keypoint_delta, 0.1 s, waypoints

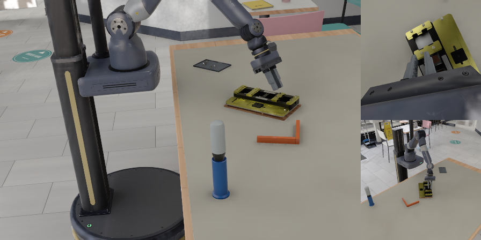R 299 691 1622, 36 86 -36, -74 3 -68, 17. Base. Camera 763, -4 44 90, 100 8 0

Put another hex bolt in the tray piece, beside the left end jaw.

R493486527501502502494502497 B500501500
